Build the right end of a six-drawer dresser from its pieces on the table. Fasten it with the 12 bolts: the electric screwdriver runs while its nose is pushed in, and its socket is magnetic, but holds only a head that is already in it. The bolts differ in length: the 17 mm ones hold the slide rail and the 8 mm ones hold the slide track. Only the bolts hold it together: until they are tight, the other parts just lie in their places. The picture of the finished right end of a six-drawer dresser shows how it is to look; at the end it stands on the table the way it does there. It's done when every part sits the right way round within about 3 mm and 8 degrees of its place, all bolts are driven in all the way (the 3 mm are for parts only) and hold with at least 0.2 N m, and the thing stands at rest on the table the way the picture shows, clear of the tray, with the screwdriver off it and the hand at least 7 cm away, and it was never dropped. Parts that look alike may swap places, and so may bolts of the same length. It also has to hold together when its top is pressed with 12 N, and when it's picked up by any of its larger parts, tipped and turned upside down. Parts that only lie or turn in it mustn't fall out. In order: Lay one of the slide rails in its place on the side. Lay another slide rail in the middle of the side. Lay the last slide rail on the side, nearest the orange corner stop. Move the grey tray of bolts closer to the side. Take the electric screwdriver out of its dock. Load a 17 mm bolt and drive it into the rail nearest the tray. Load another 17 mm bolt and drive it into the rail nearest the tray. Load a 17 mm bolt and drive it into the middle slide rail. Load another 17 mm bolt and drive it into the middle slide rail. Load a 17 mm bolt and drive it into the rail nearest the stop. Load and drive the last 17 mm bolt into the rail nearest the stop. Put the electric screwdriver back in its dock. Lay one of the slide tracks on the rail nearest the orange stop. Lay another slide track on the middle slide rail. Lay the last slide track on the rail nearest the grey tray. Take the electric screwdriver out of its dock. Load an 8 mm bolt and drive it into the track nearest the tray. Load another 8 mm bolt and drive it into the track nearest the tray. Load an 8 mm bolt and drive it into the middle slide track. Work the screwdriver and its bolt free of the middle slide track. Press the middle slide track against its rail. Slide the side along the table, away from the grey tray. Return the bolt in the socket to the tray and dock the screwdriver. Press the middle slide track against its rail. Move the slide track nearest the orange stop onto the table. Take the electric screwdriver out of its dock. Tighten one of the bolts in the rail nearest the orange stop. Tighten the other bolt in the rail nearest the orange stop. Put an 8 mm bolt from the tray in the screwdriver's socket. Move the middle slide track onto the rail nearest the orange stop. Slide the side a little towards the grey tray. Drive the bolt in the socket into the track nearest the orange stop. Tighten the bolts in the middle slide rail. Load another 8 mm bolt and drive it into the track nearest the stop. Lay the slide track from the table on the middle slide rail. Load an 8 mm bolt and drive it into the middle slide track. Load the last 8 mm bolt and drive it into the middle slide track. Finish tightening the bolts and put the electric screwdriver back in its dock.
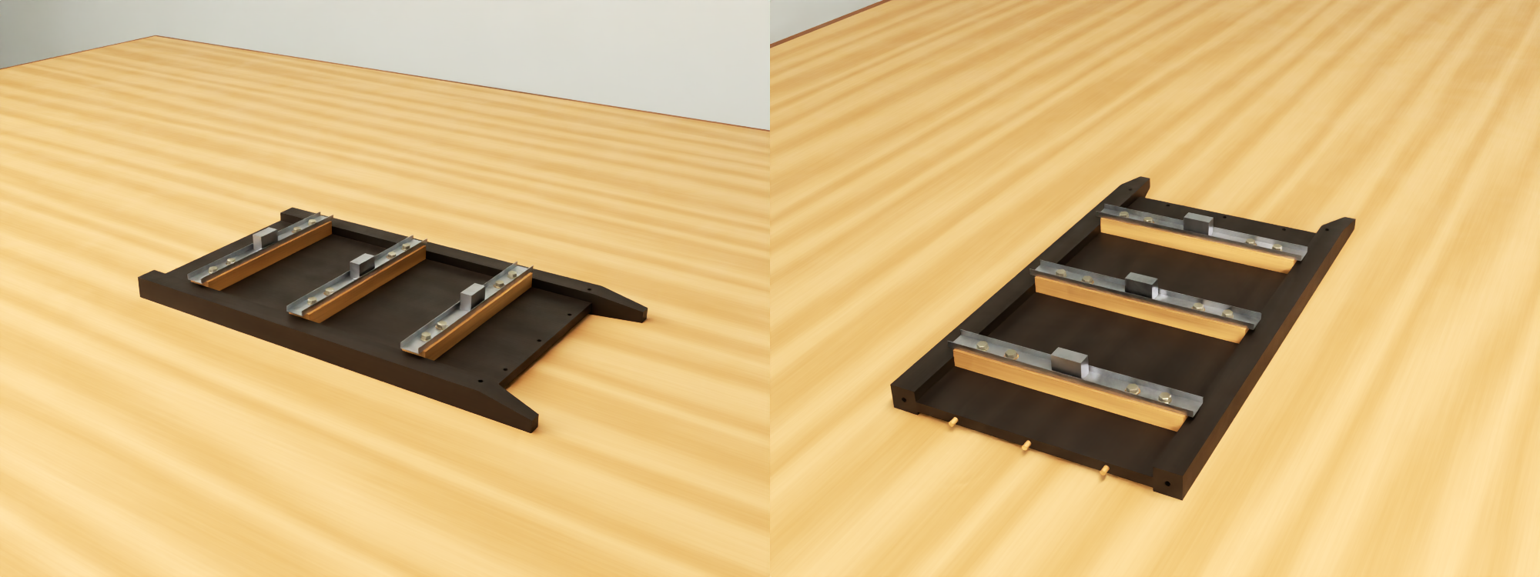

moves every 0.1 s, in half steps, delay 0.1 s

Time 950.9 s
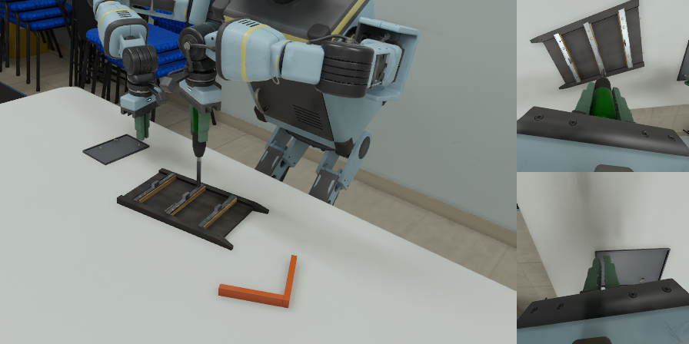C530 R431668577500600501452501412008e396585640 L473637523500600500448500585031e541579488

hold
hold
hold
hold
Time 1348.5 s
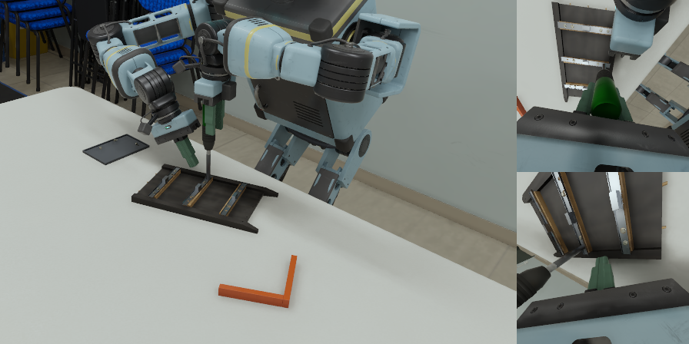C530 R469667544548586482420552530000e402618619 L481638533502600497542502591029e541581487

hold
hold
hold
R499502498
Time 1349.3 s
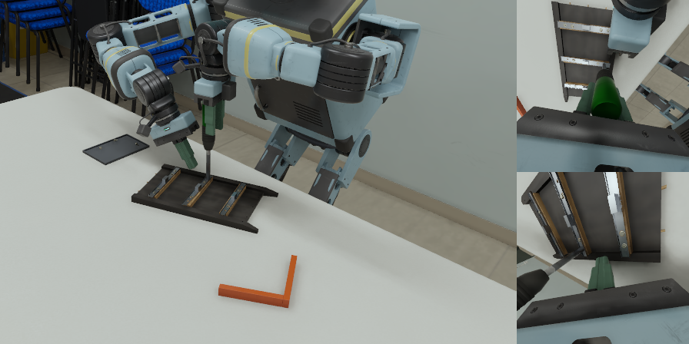C530 R469668543548586482420552530000e402617619 L481638533502600497542502591029e541581487

R500510500
R500512500
R499512498
R500512500
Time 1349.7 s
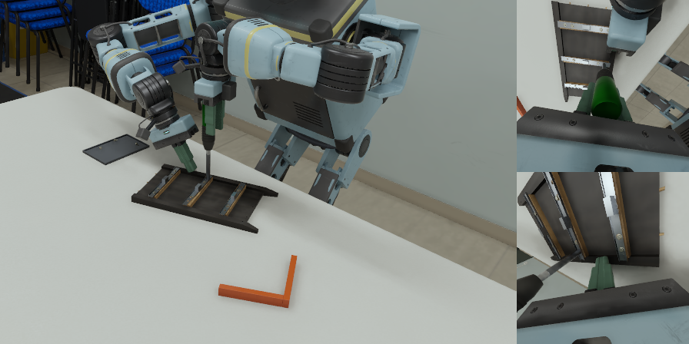C530 R468670543548586482420552530000e402618618 L481638533502600497542502591028e541581487

R500500500 L499498498500500500500
hold
hold
hold
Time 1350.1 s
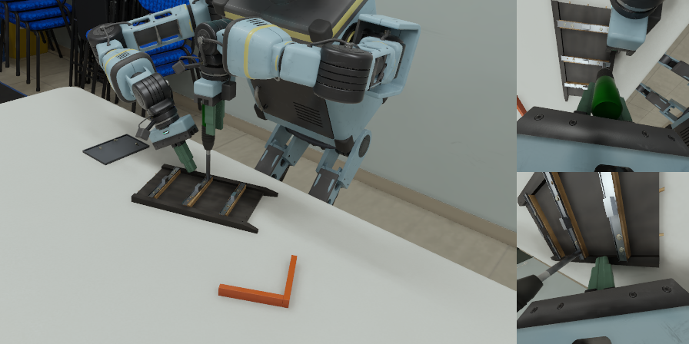C530 R468670543548586482420552530000e402618619 L481638533503600497542501591028e541581487

hold
hold
hold
L498500501
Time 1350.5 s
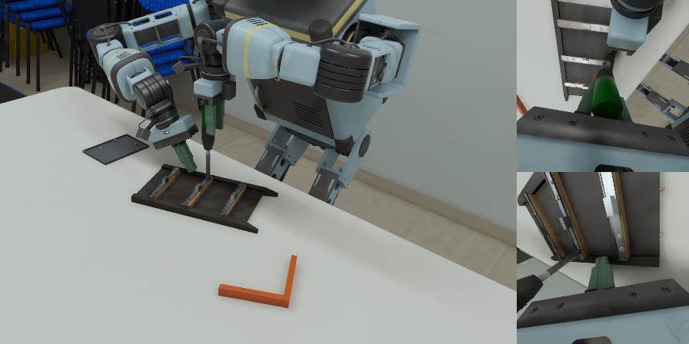C530 R468670543548586482420552530000e402618619 L481637533503600497542502591027e541581487

R500504500 L498502501501500502473
R500506500 L497500500501500502500
R500508500 L497502500
R501512502 L497500500
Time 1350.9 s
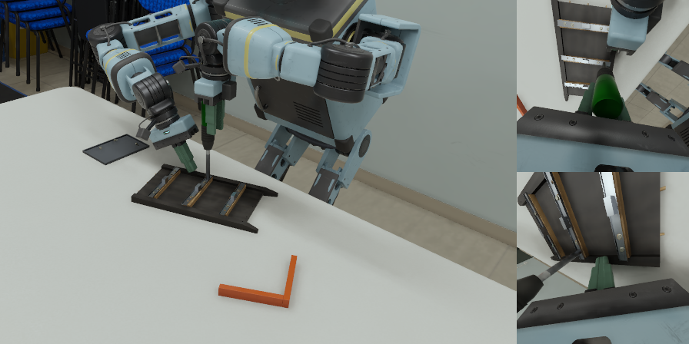C530 R468670543548586482420552530000e402618619 L481637533503600497542502591025e541581487

R501514502
R500518500
R500520500
R500522500
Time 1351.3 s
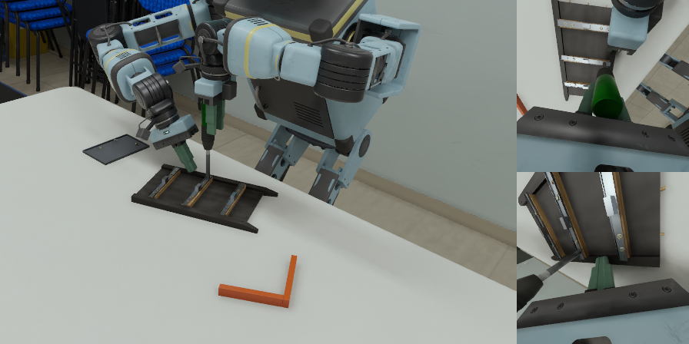C530 R468670543549585481420552530000e402619619 L482637533503600496542502591025e541581487

R500524500
R501526502
hold
hold
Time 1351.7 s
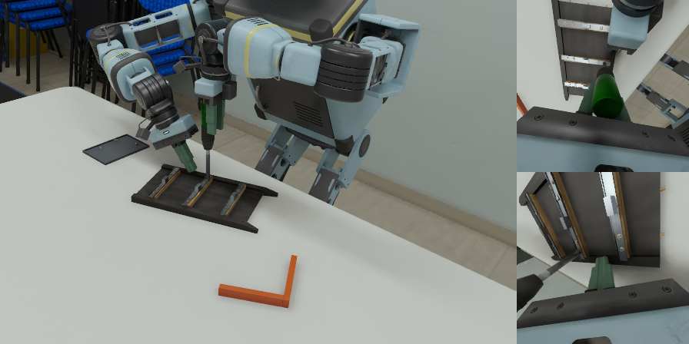C530 R468670543549585481420552530000e402619619 L482637533503600496542502591024e541581487

hold
hold
hold
hold
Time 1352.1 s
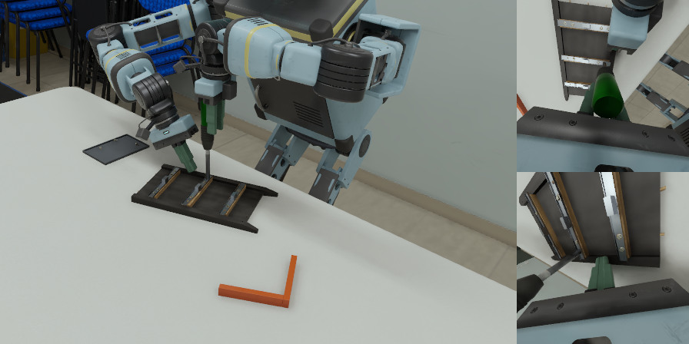C530 R468670543549585481420552530000e402619619 L482637533503600496542502591019e541581487

hold
L493504501
hold
hold
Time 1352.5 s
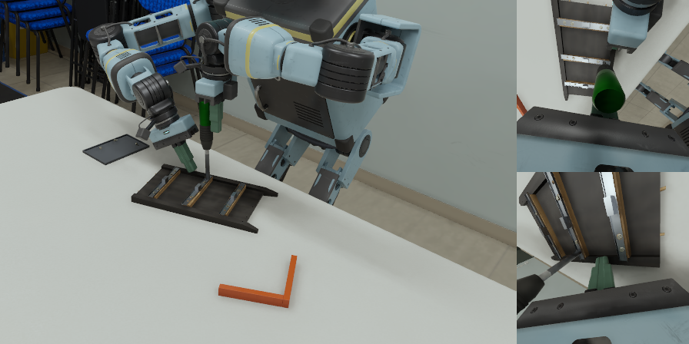C530 R468670543549585481420552530000e402619619 L482637533503600497542502591000e541581487

hold
hold
hold
hold
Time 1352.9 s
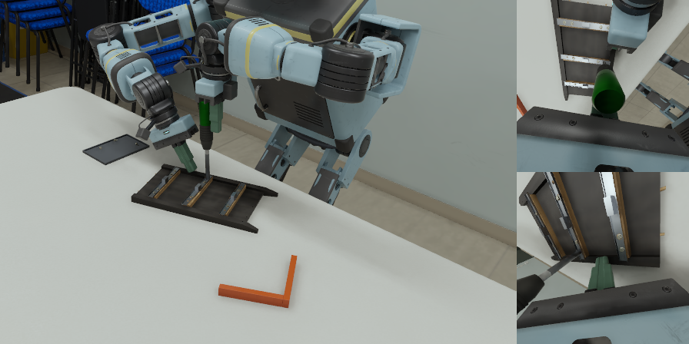C530 R468670543549585481420552530000e402619619 L482637533503600497542502591000e541581487

hold
hold
hold
hold
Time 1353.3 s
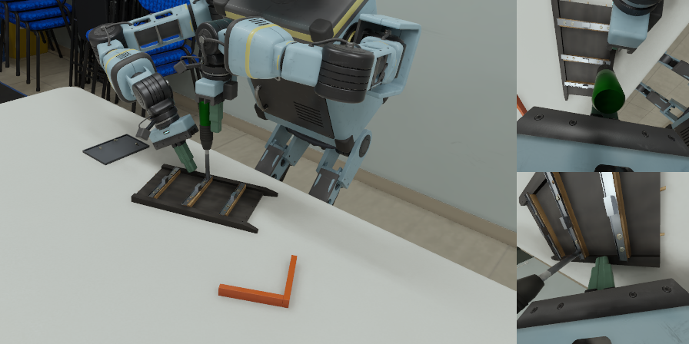C530 R468670543549585481420552530000e402619619 L482637533503600497542502591000e541581487

hold
hold
L493502501
hold
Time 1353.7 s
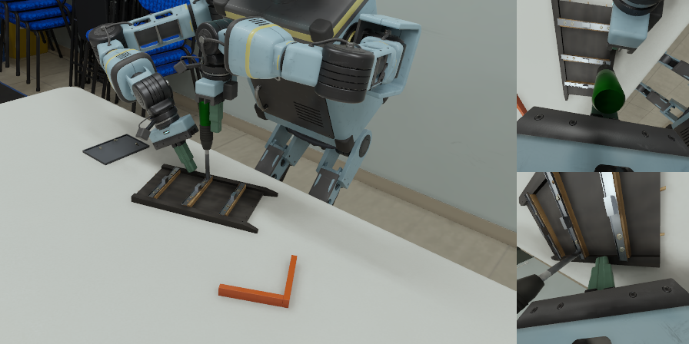C530 R468670543549585481420552530000e402619619 L482637533503600497542502591000e541581487

hold
hold
hold
hold
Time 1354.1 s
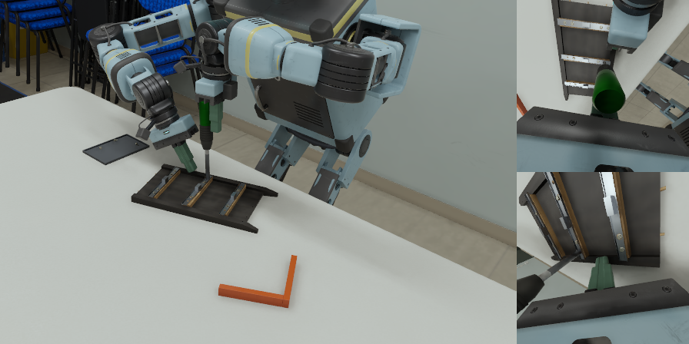C530 R468670543549585481420552530000e402619619 L482637533503600497542502591000e541581487

hold
hold
hold
hold
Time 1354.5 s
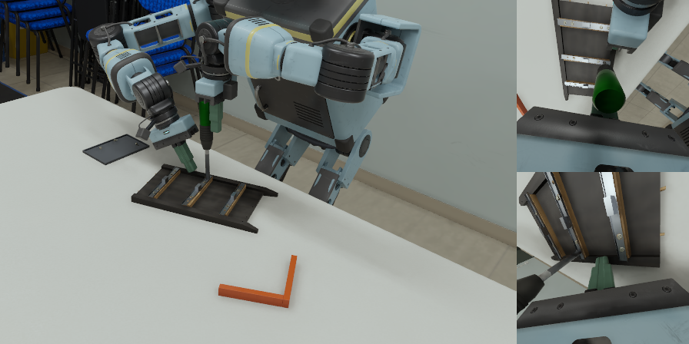C530 R468670543549585481420552530000e402619619 L482637533503600497542502591000e541581487

hold
hold
hold
hold
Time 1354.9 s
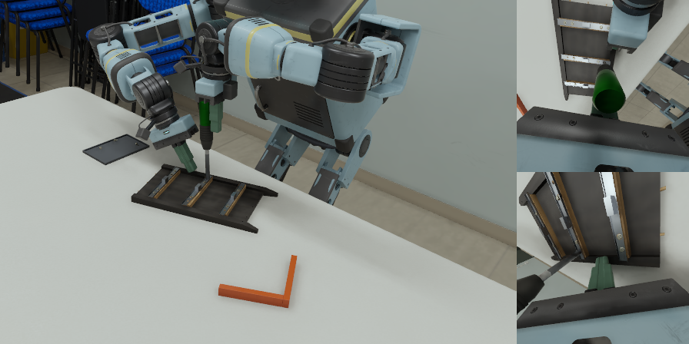C530 R468670543549585481420552530000e402619619 L482637533503600497542502591000e541581487

hold
hold
hold
hold
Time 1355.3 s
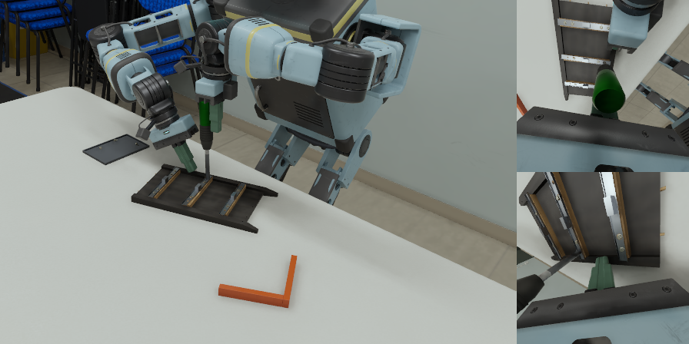C530 R468670543549585481420552530000e402619619 L482637533503600497542502591000e541581487

hold
hold
hold
hold
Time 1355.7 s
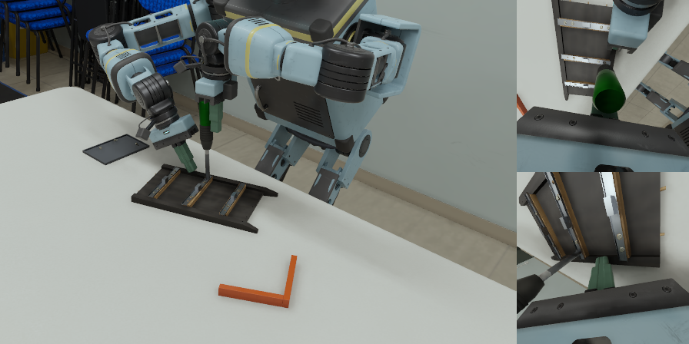C530 R468670543549585481420552530000e402619619 L482637533503600497542502591000e541581487

hold
hold
hold
hold
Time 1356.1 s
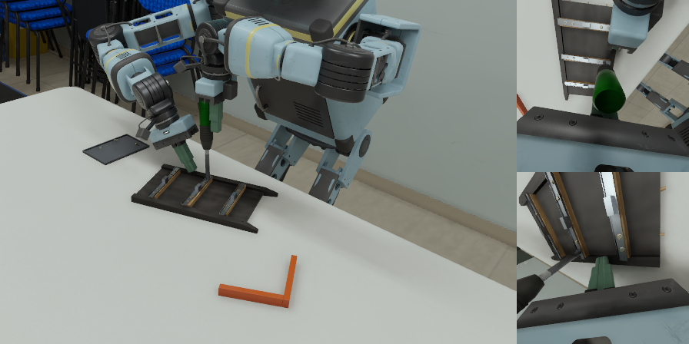C530 R468670543549585481420552530000e402619619 L482637533503600497542502591000e541581487

hold
hold
hold
hold
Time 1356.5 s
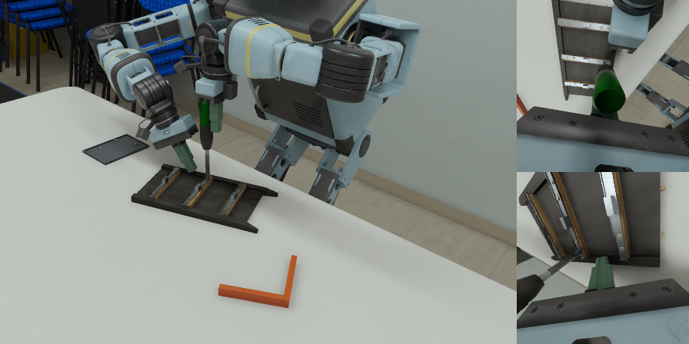C530 R468670543549585481420552530000e402619619 L482637533503600497542502591000e541581487

hold
hold
hold
hold
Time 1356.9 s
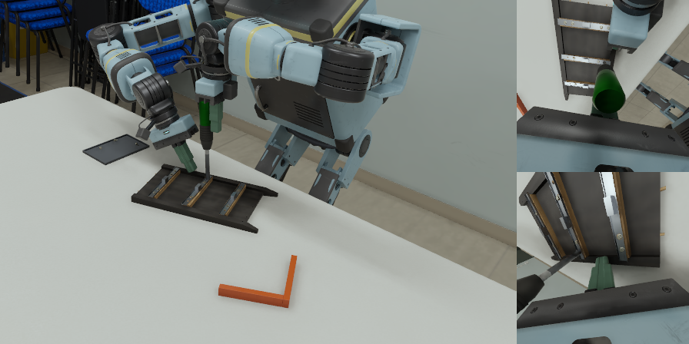C530 R468670543549585481420552530000e402619619 L482637533503600496542502591000e541581487

hold
hold
hold
hold
